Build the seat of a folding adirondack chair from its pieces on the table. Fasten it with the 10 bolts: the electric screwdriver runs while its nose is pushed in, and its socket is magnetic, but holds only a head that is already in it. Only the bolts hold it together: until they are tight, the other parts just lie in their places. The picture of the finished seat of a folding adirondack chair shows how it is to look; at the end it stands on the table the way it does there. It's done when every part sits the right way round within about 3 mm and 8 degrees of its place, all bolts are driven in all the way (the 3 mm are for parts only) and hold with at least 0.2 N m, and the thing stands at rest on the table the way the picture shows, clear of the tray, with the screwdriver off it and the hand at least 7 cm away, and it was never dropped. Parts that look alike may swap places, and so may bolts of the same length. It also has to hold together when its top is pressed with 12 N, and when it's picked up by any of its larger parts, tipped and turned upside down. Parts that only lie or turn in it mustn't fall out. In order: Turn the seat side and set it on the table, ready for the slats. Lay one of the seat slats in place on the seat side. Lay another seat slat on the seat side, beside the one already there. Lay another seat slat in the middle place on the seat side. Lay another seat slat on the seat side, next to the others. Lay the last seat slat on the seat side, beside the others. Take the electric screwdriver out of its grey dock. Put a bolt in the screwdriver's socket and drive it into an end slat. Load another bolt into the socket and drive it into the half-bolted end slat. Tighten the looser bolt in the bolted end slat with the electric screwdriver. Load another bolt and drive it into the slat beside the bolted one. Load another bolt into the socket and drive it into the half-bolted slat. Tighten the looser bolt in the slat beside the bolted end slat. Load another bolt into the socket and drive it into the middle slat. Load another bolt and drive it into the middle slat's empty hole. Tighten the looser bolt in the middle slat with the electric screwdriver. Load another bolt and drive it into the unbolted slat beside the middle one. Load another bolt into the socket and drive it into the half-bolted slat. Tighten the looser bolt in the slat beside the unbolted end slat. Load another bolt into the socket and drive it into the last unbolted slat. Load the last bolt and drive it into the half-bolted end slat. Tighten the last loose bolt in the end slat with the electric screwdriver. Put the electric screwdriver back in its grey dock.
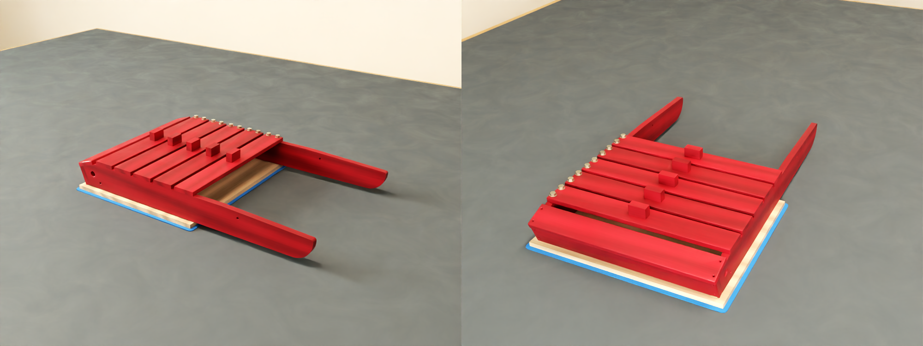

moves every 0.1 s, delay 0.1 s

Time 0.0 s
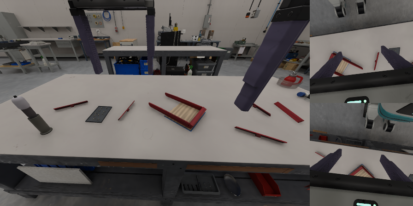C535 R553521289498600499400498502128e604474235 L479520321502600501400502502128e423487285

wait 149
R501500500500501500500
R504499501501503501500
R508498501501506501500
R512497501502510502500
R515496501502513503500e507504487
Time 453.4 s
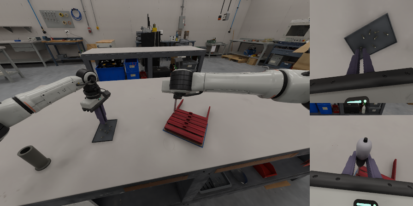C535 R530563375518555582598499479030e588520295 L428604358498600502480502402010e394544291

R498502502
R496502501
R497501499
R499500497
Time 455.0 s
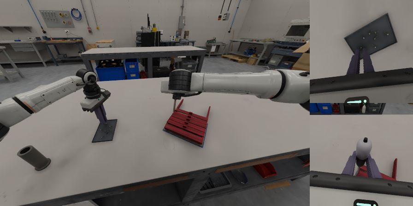C535 R529563374518555581598498479030e587520295 L428604358498600502480502402010e394544291

R500500503
hold
hold
hold
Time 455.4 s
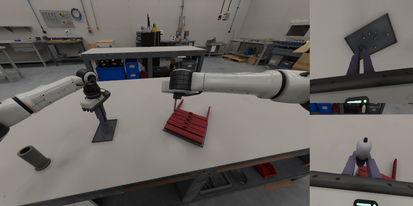C535 R530563375518555581598498479030e587520295 L428604358498600502480502402010e394544291

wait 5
R500500501
R499501502
R499503501
R500503500
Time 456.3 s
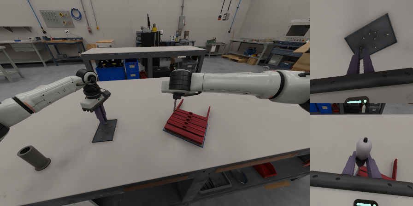C535 R530564375518556581598498479030e587521295 L428604358498600502480502402010e394544291

R500502500
R500501501
R499501501e497497500
R498501499
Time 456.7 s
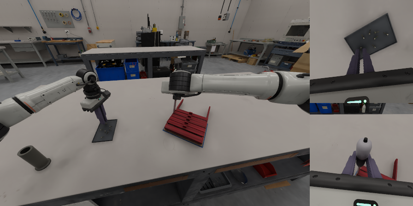C535 R530564376518556581598498479030e587521295 L428604358498600502480502402010e394544291

R498501498
R499501497
R502501497
R504502499
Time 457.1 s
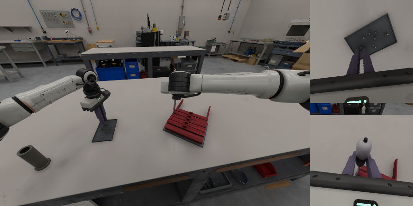C535 R530564375518554582598498479030e586520295 L428603358498600502480502402010e394544291

R504502501
R502501503
R499501503
R496501502
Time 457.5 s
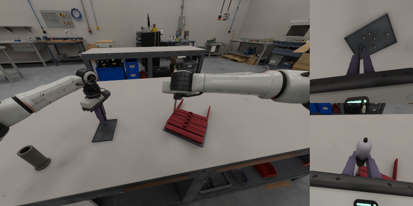C535 R530564376518556581598499479030e588520295 L428603358498600502480502402010e394544291

R496501500
R497501498
R499501498
R501501499
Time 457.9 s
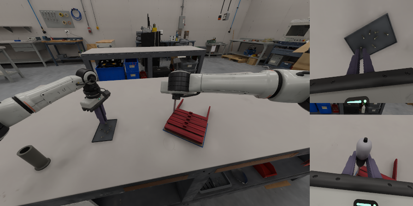C535 R529564375519555582598497479030e586520295 L428604358498600502480502402010e394544291

R502501500
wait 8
R500501500
hold
hold
hold
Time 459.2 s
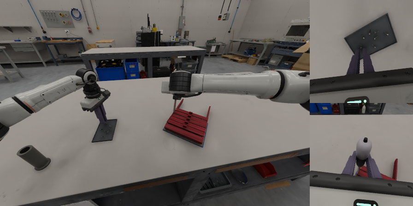C535 R530564375518555582598498479030e587520295 L428603358498600502480502402010e394544291

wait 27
R500503500 L499502501500502500500
R500506500 L498505502500505500500
R500507501 L498507502500505500500
L499506501
R500505501 L500505500
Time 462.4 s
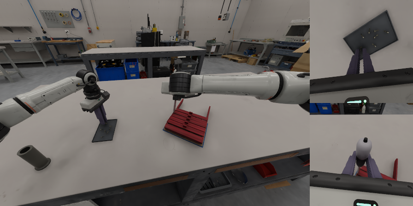C535 R530565375518555582598498479030e587521295 L427605359498600502474502403010e394545291

L500505500
L500504501
hold
hold
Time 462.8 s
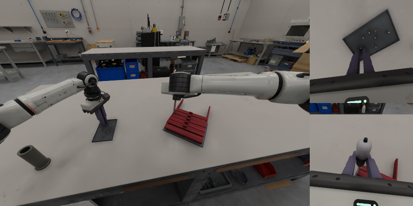C535 R530565376518555581598498479030e587521296 L427607359498600502474502403011e394545291

L500501501500500500503
hold
L500501500500500500496
hold
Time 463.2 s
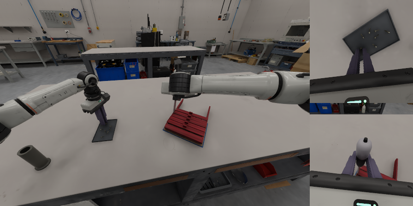C535 R530565376518555581598498479030e587521296 L427607359498600502474502403012e394545291

hold
hold
hold
L500501501500500500495
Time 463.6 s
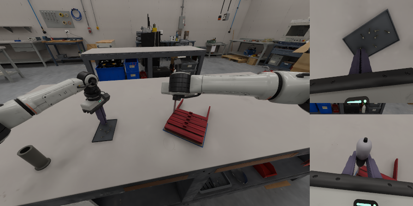C535 R530565376518555581598498479030e587521296 L427607359498600502474502403003e394545291

hold
hold
hold
hold
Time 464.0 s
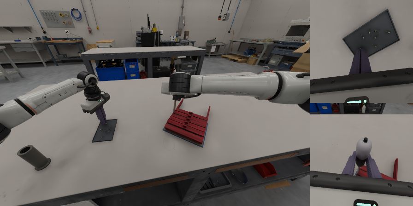C535 R530565376518555581598498479030e587521296 L427607359498600502474502403002e394545291

hold
hold
hold
hold
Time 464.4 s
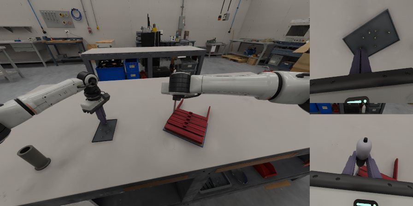C535 R530565376518555581598498479030e587521296 L427607359498600502474502403002e394545291

hold
hold
hold
hold
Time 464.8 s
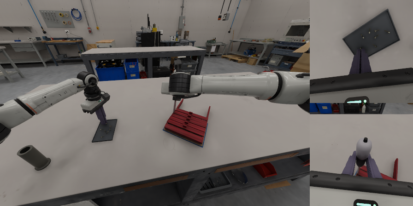C535 R530565376518555581598498479030e587521296 L427607359498600502474502403002e394545291

hold
hold
R500502500
R500500500
